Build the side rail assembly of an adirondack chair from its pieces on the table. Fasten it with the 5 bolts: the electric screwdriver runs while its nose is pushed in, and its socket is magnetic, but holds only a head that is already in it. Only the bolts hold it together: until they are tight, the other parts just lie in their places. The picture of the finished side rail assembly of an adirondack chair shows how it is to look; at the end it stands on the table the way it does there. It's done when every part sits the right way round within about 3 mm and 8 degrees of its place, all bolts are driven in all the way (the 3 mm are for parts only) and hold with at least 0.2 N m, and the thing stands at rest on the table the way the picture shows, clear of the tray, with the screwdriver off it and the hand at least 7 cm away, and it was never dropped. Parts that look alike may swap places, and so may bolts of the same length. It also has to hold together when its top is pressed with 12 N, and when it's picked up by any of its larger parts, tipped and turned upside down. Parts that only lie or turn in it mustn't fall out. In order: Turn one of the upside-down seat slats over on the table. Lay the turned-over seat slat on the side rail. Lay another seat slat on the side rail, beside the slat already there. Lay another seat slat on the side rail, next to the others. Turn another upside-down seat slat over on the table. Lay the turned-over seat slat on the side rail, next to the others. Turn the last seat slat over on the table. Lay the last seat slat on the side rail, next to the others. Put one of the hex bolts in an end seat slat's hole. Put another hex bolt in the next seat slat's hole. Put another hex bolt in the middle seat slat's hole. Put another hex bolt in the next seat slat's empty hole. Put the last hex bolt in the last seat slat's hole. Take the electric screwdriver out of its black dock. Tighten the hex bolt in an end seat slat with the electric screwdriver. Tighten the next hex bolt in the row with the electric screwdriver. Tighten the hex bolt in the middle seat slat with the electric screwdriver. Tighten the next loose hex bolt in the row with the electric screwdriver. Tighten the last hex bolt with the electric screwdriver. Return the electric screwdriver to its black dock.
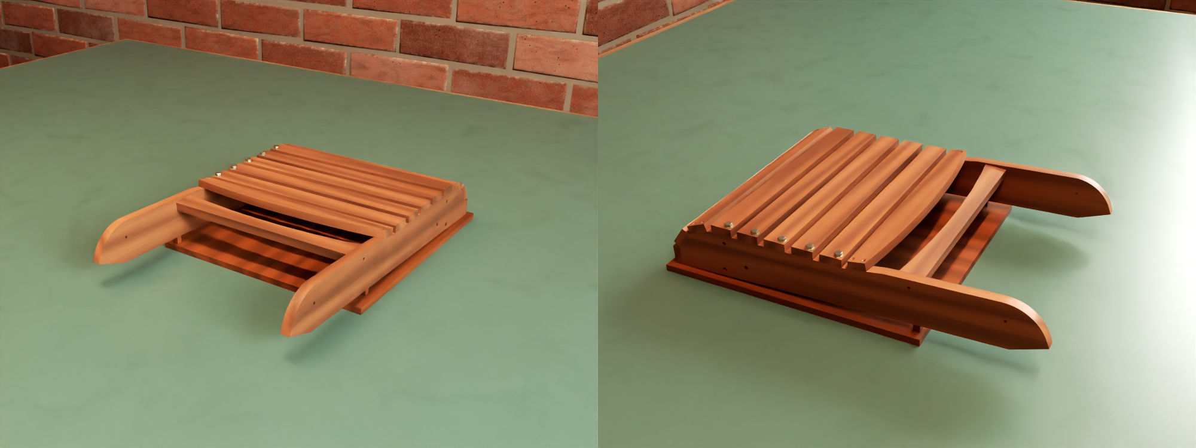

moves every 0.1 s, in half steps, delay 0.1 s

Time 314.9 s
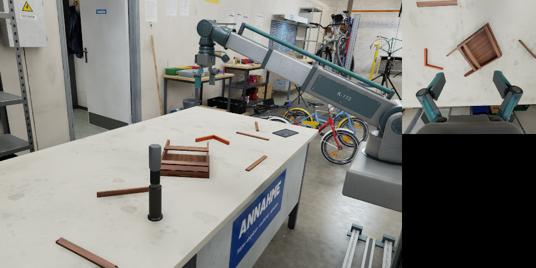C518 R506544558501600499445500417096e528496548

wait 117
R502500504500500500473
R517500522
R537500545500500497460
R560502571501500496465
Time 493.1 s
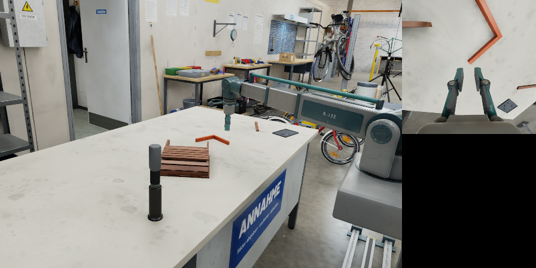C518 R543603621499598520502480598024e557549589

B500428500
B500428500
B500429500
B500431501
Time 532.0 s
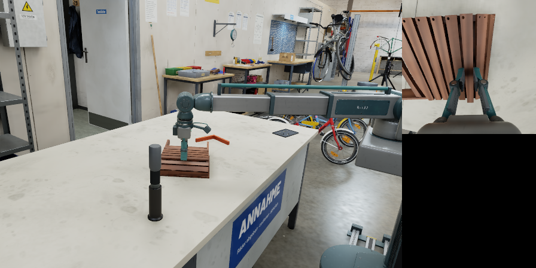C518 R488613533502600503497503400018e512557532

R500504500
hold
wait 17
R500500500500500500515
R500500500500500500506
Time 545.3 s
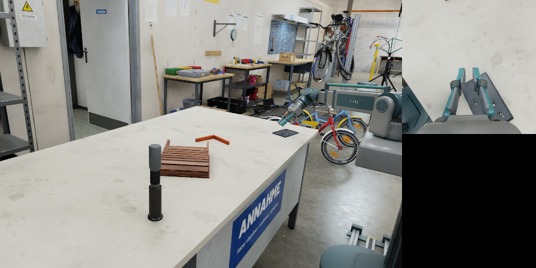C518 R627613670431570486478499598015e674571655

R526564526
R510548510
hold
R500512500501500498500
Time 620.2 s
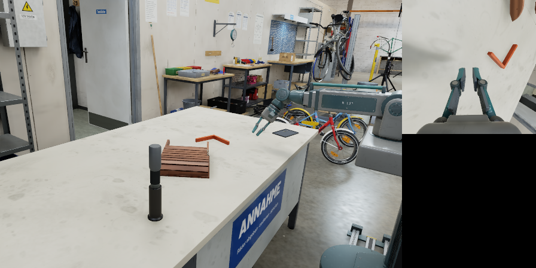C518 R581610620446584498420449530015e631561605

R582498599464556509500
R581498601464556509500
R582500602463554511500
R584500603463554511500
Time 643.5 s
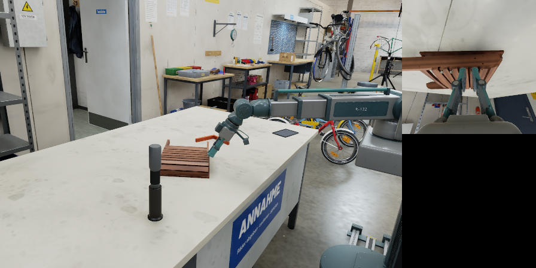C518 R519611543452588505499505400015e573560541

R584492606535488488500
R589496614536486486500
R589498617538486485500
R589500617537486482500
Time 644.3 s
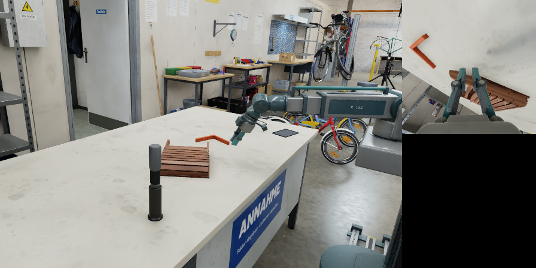C518 R546609577463588531517539410013e593559557

R593498614530486472500
R592498616528486471500
R592498616526486470500
R592498616526488470500
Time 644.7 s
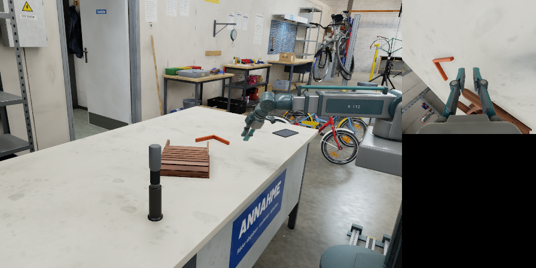C518 R562609596473586543531550419017e602559566

R592498616526488467500
R591500613524488466500
R591500613523488464503
R591500613518490464503
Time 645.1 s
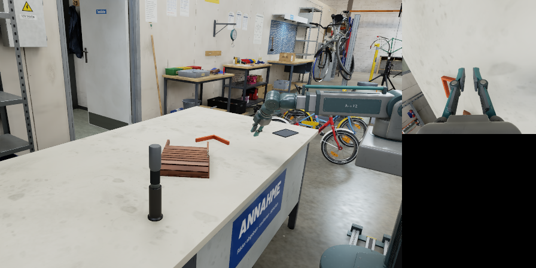C518 R579609617486583554548554431017e612561579

R593500614516490463503
R594500617516490463495
R595500616515490462500
R595498616513490460500
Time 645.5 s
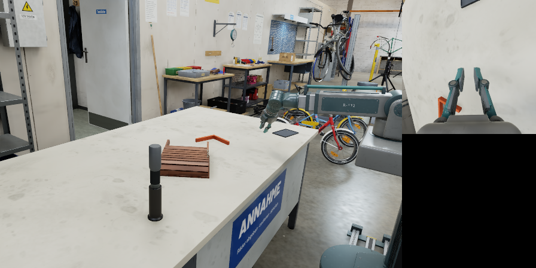C518 R594609636499579561563548439020e618562591

R593500614512490459505
R592500616509490460500
R591502613507492459500
R591504613504492459500
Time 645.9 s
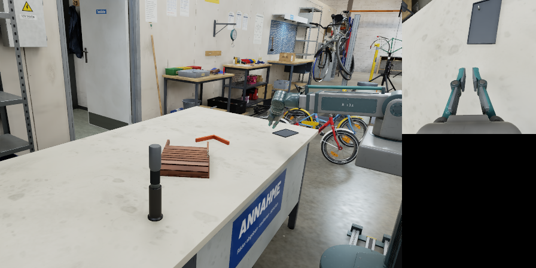C518 R610609654512574566576536446015e624565605

R591508613504492459500
R591510613503492461500
R591516613500494461500
R590526612499494463500
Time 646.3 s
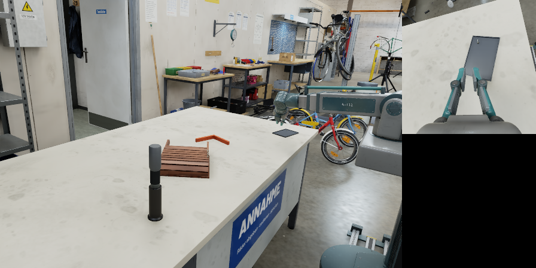C518 R625610673525569568585518450015e630568620

R584536603499496467500
R568546587498496474500
R550552565499498484500
R528554540
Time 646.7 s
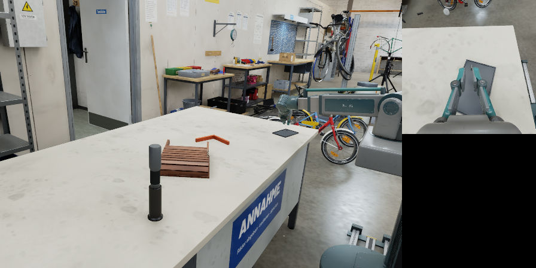C518 R637615687535565568588504452015e634574631

R513548519
R504530505501500498500
hold
hold
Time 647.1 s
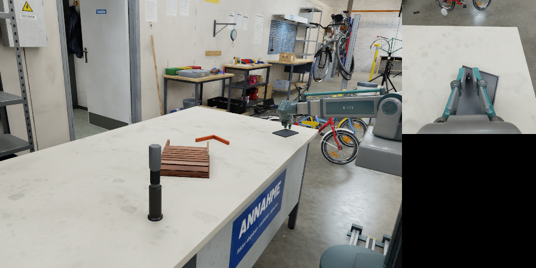C518 R641623692537563568588500452015e636581635

hold
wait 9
R500502500
R500504500500504500500
R499508502502506501500
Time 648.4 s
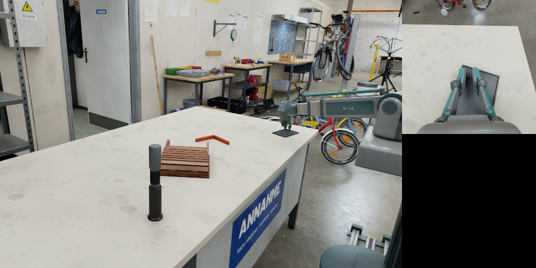C518 R641623692537563568588500452015e636581635

R497512500
R497512500
R498512499
hold
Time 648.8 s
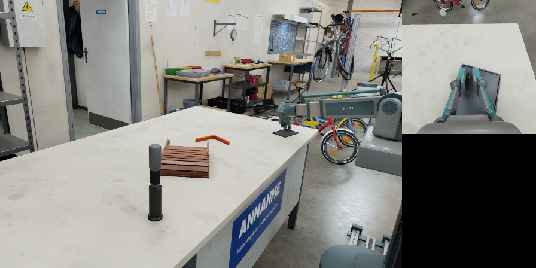C518 R641625692538563568587501450015e635583635

R500506500
hold
R500502500500500500491
hold
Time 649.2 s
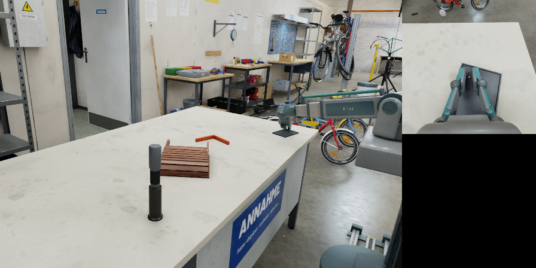C518 R641626692538563568587501450014e634584635

hold
hold
hold
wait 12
R500486500
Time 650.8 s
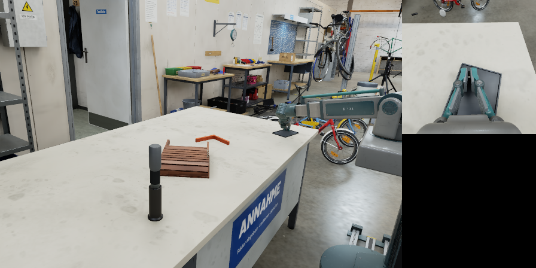C518 R641626692538563568587501450006e634584635

R500464500
R500444500
R500436500
R500448500
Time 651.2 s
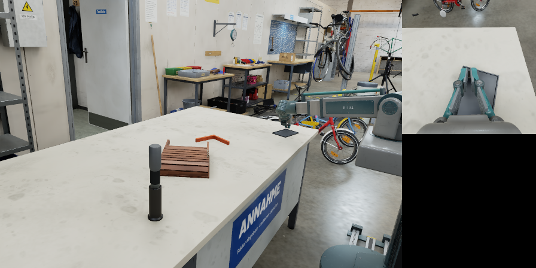C518 R641619692538563568587501450006e635578635

hold
hold
hold
hold
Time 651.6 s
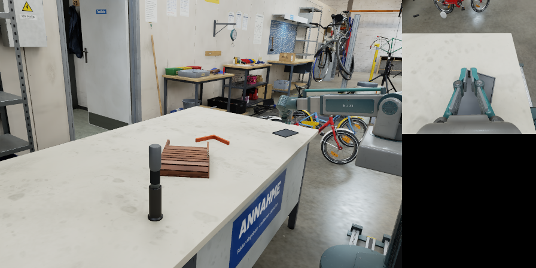C518 R641615692538563568587501450006e635575635

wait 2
B500502500
B500511500
B500524500
B500533500
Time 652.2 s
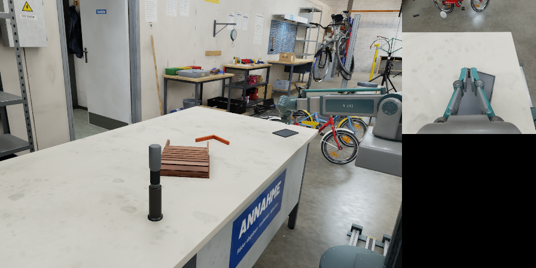C518 R638615688538563568587501450006e632575631

B500530500
B500516500
hold
hold
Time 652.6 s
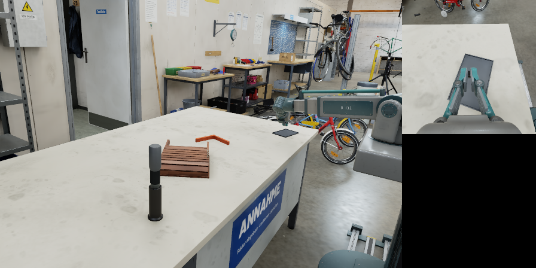C518 R633615681538563568587501450006e627575624

hold
hold
hold
hold
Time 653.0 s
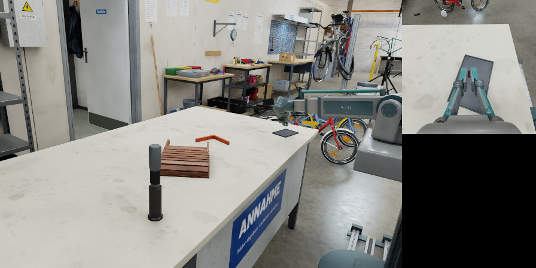C518 R634615682538563568587501450006e628575624

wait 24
R500498500
R498484499
R495470494500500503500
R478462472501502513500
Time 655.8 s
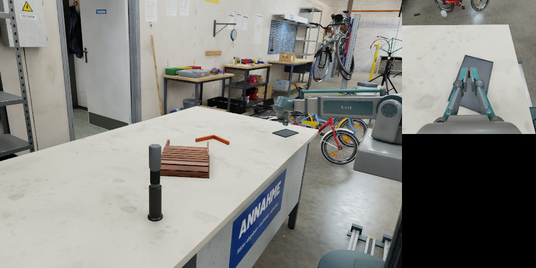C518 R633613681538563568587501450006e628573624

R458462446501502523500
R437470419503504534500
R426476404502504538500
R417484395502506543500
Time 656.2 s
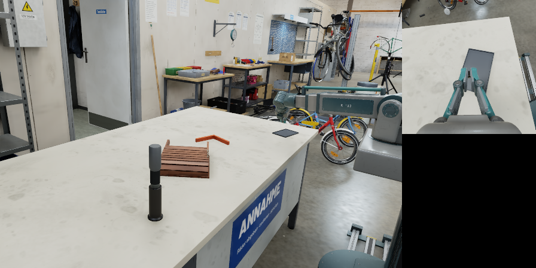C518 R625607670529567568584516449006e626566614

R412488392499506543500
R412494389496508544500
R410498388493508544500
R410500388492508543500
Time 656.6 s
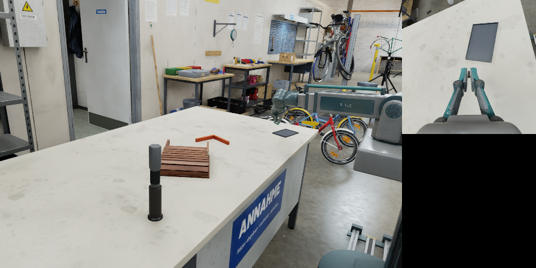C518 R610606652515573567576535445006e622562599

R410502388491508545500
R413502387489510544500
R413504387486510541500
R411504386484510540500
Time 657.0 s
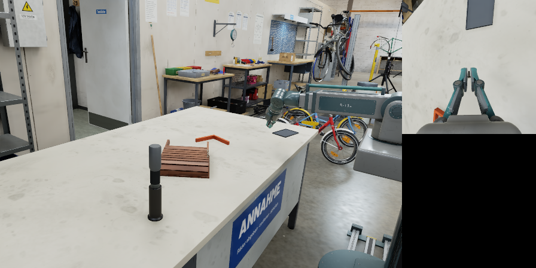C518 R596606634500578562562549439006e618560586

R410502388482510539500
R410502388481512538500
R409502390479512537500
R409502387477512536500
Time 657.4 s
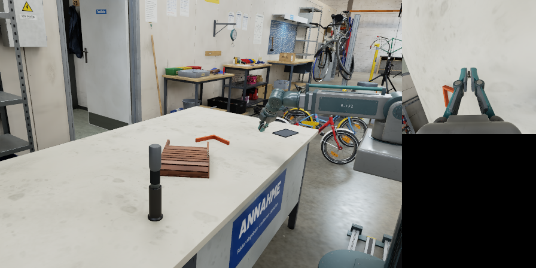C518 R581606615486582555547554430006e612558574

R409502387476512534500
R411502386474512533500
R412502389473512532500
R412502389471512531500
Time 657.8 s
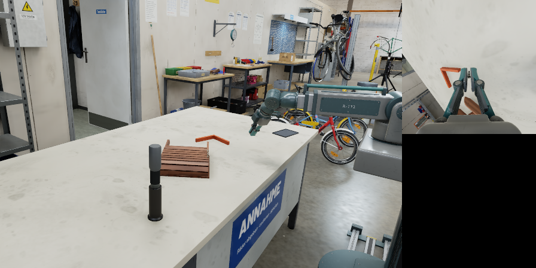C518 R566606597474585545531552420006e605557564

R410500388470512528500
R411500386469512527500
R410500385468512524500
R410500385467512523500
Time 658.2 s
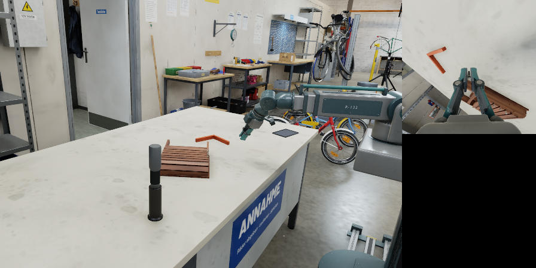C518 R552606579464587533518542411006e598557555

R410500385466512520500
R410500385465512519500
R410500385464512516500
R410500385465512515500
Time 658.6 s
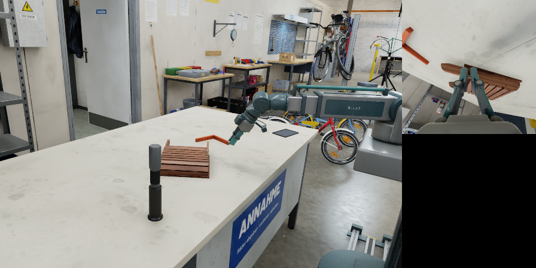C518 R539606562457588521508528404006e590556548

R410500385466512513500
R413502390468512511500
R420506398470510508500
R435510415477506506500
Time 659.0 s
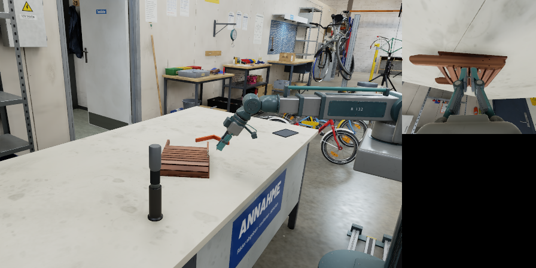C518 R523606542451587507499508400006e576557537

R450514433485504504500
R470522459
R486530478
R496526492
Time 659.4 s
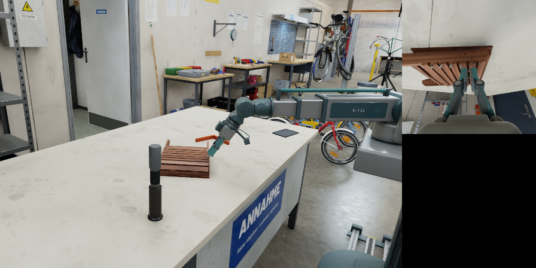C518 R516610533450586503497501400006e570560532

hold
hold
hold
hold
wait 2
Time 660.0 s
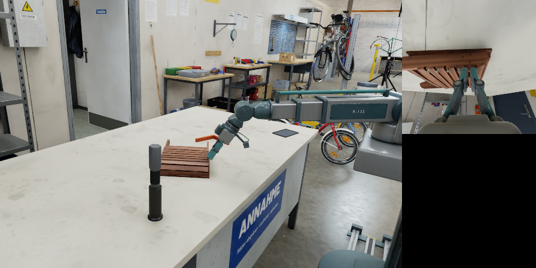C518 R516611533450586502497501400006e570562532

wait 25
R500504500497502500500
R500506500494502501500
R502508501
R502508501
hold
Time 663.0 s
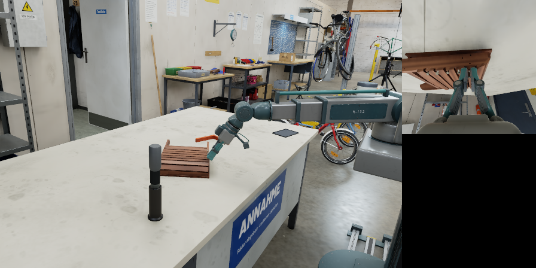C518 R516612533449586501496499400006e570563533

R500504500
R501502498
hold
hold
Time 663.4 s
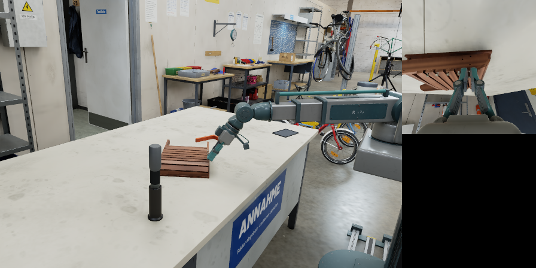C518 R516613533449586501496499400006e570563533

R502500501
R500500503
hold
R499500502
R497500500
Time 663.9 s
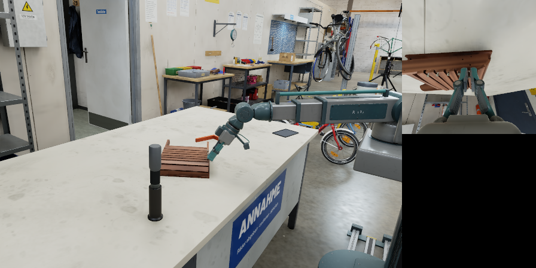C518 R516613533449586501496499400006e571563533

R498500499
hold
R501502498
R501504498
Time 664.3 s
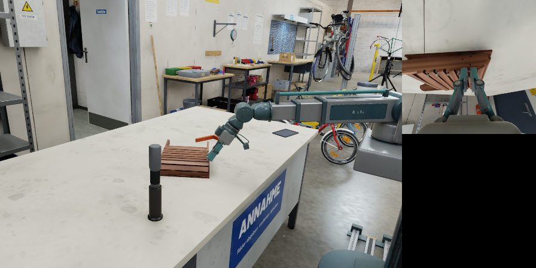C518 R516613533449586501496499400006e570563533

R500506500
R500506500
R500506500
R500506500
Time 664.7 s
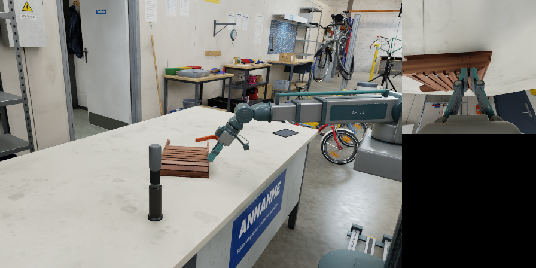C518 R516614533449586501496499400006e570564533

hold
hold
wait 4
R500500500500500500505
hold
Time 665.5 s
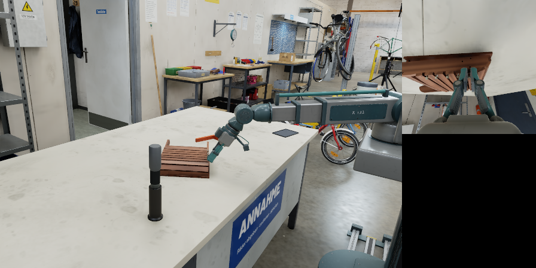C518 R516615533449586501496499400006e570564533

hold
hold
hold
hold
